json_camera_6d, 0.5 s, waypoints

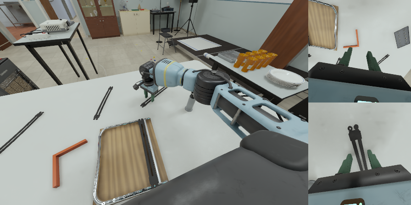R -31 -30 685, 0 68 73, -76 -48 44, 46. L -402 106 194, 1 69 73, -97 19 -17, 44. Base. Head -21 47. Camera 501, 0 -68 -73
{"right": {"position": [-0.031, -0.030, 0.685], "rotation": [-0.654, 0.556, -0.514, -0.757, -0.479, 0.445], "gripper": 0.046}, "left": {"position": [-0.402, 0.106, 0.194], "rotation": [0.260, 0.699, -0.666, -0.966, 0.193, -0.174], "gripper": 0.044}, "base": [0.000, 0.000, 0.000], "head": [-0.361, 0.819]}

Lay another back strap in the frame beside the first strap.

{"right": {"position": [-0.031, -0.029, 0.685], "rotation": [-0.654, 0.552, -0.518, -0.757, -0.484, 0.440], "gripper": 0.038}, "left": {"position": [-0.402, 0.106, 0.194], "rotation": [0.260, 0.699, -0.667, -0.966, 0.193, -0.174], "gripper": 0.044}, "base": [0.000, 0.000, 0.000], "head": [-0.361, 0.819]}
